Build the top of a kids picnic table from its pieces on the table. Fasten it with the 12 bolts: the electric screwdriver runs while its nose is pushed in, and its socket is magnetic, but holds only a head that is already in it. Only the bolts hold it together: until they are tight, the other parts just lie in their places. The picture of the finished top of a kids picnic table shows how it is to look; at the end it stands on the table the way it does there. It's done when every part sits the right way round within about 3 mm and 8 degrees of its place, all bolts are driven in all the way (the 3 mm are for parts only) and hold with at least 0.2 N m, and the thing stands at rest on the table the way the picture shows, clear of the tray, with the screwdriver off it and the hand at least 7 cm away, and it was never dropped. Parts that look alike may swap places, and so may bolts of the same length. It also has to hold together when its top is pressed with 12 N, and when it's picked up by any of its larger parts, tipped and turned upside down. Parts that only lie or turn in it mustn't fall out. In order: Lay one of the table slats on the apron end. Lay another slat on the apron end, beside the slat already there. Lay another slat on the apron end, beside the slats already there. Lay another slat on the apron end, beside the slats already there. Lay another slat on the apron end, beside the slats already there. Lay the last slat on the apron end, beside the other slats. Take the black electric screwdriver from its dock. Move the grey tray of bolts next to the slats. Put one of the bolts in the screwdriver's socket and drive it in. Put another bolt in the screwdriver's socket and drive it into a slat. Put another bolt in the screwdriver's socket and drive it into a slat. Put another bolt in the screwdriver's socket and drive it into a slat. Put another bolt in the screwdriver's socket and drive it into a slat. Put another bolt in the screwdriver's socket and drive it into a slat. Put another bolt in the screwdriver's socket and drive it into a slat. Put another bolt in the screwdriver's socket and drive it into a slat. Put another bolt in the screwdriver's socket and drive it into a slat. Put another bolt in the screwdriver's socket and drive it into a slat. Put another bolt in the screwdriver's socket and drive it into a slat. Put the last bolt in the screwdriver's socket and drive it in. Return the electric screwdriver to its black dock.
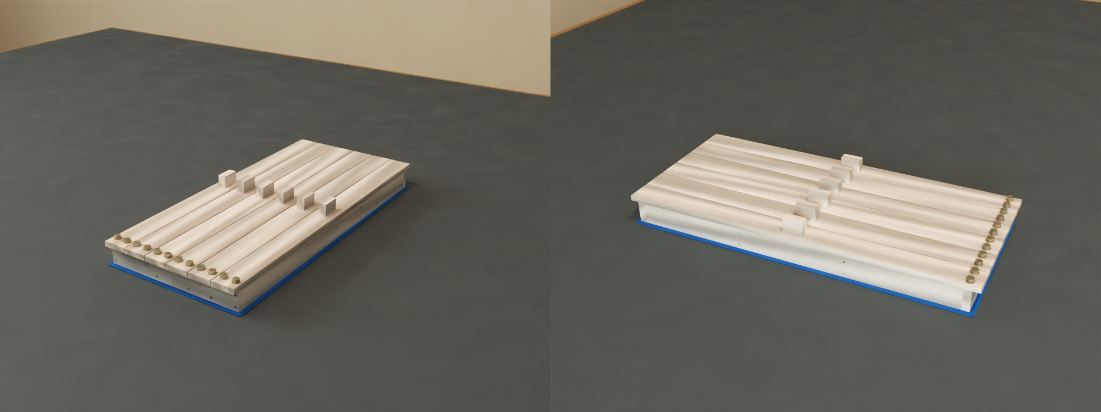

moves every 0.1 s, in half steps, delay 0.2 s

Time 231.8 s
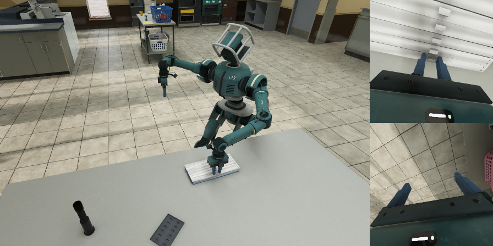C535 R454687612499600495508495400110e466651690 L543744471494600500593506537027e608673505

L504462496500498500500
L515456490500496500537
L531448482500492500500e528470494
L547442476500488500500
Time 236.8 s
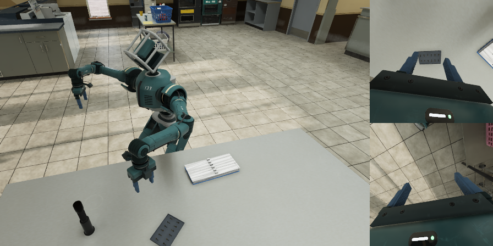C535 R314687570499600495508495400110e329651650 L450694405493600498569506572064e497652465

B555468500
B551470500
B548472500
B545475500
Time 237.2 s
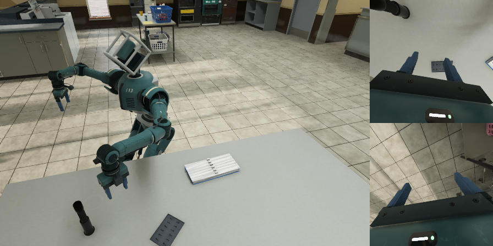C535 R287687562499600495509495400110e301651641 L423694397493600498569506572064e470652457

B541477500
B537479500
B533481500
B529483500
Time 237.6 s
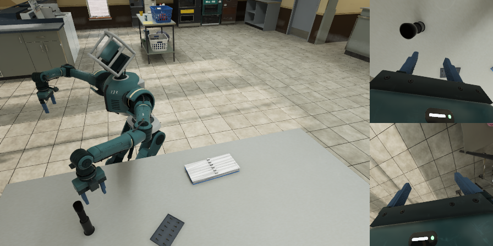C535 R267687555499600495509495401110e280651635 L403694391493600498569506572064e448652450

B524486500
B519489500
B514492500
B509495500
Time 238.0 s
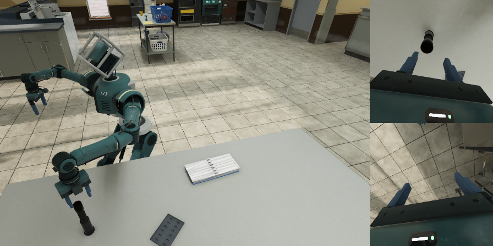C535 R254687552499600495509495401110e266651631 L390694387493600498569506572064e434652446

B504498500
hold
hold
hold
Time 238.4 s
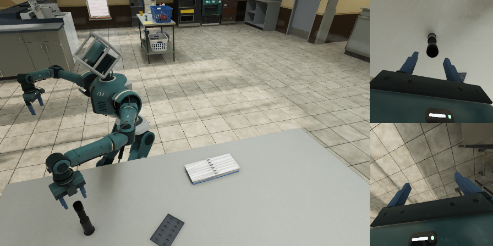C535 R250687551499600495509495401110e261651629 L386694386493600498569506572064e430652445

hold
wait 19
L500502500
L499508501
L496520504
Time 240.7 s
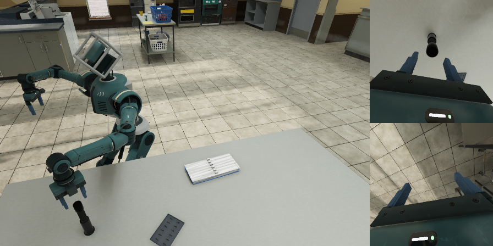C535 R251687551499600495509495401110e261651629 L386694386493600498569506572064e430652445

L494538506
L494554506
L497568503
L499572501
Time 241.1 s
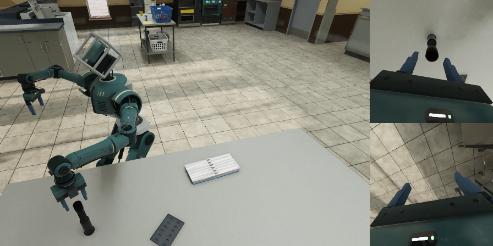C535 R251687551499600495509495401110e261651629 L386700387493600498569506572064e431654445

L500568500
L500558500
L500544500
L500530500
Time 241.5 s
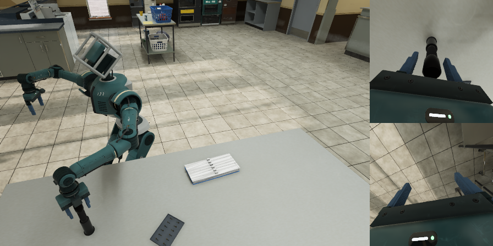C535 R251687551499600495509495401110e261651629 L385714387493600498569506572064e432659445

L500518500
L500510500
hold
hold
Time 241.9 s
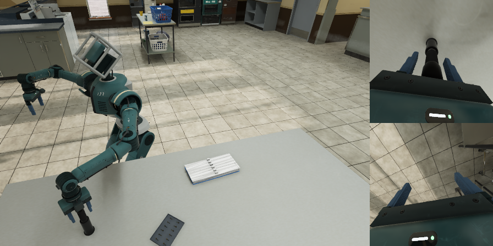C535 R251687551499600495509495401110e261651629 L385720387493600498569506572064e432662445

L500502500500500500460
L500502500500500500460
L500502500500500500460
L500502500500500500460
L500502500500500500460
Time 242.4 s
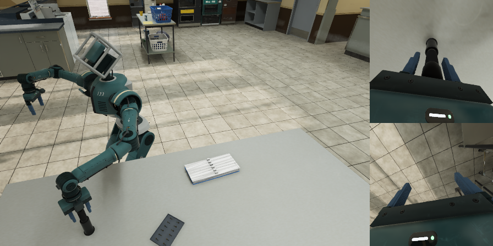C535 R251687551499600495509495401110e261651629 L385720387493600498569506572052e432662445

L500502500500500500464
hold
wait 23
R497500503 L500500500
R492500509501504501500 L500494500
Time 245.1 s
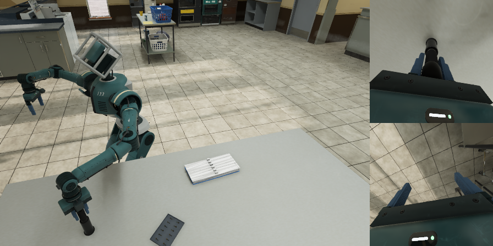C535 R251687551499600495509495401110e261651629 L385720387493600498569506572035e432662445

R479500519501510501500 L500486500
R464498535503516503500 L500470500
R449498554506522503500 L499454499
R438498565507528504500 L499444499
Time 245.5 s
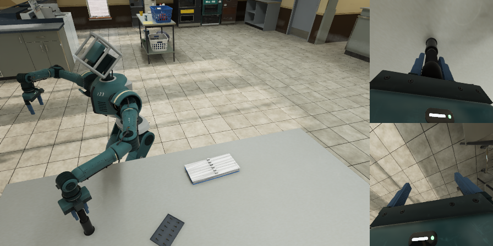C535 R247687554498600496504496400110e262651631 L386719387493600498569506572035e432662445

R431498573507530507500 L497438500
R430500574509530508500 L499430501
R428500573509532508500 L499424504500502500500
R428498573507532507500 L498424514500506500500
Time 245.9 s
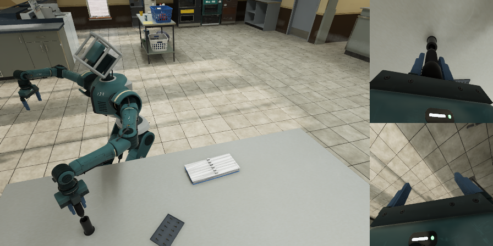C535 R233687568494600501484500401110e265653637 L385707387493600498569506572035e432658445

R430498574506532508500 L495434528500512500500
R430496574506532511500 L491452553500522500500
R431496575506530511500 L488470574500534500500
R437496578507530510500 L487484589501542499500
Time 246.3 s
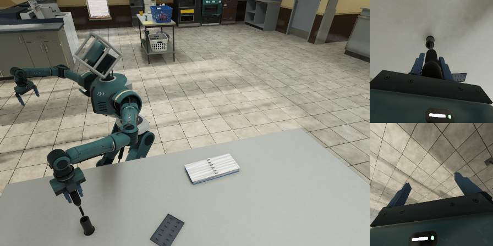C535 R217686585490599508461504408110e267655641 L385692391493600498574506567035e433653445

R441498582506532511500 L486492599501546499500
R444498585506532511500 L483496605503546500500e539498515
R446496586505530513500 L483496605503546500500
R449496586505530513500 L483494605501548501500
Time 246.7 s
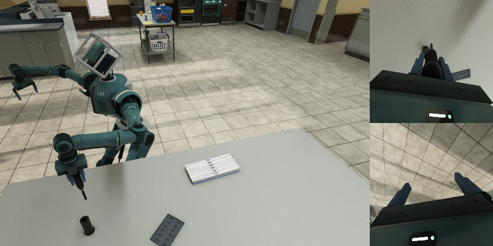C535 R203685604486598515441504420110e268656643 L382689410494600500591506542035e442654448

R449496586505530513500 L483494602500546500500
R447496588506530514500e503492503 L486496594501542499500
R450496582506528514500 L488498577503534500500
R455496573505526513500 L491498553501524501500
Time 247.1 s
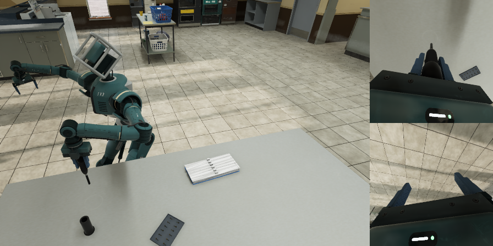C535 R192684624482596522424500435110e269657645 L378688432494600502599506510035e447654450

R463498559503520511500 L495500531503514500500
R474496539500512508500
R485498522500506506500 L499500504500502500500
R495498509
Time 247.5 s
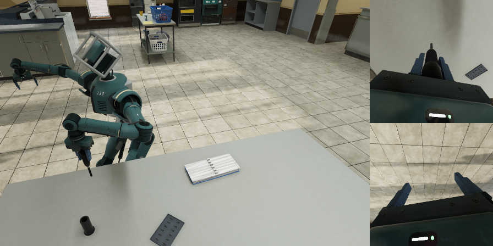C535 R184683640479594527414496449110e269655644 L377688441495600504600506494035e448653451

R499500501501502501500
hold
hold
hold
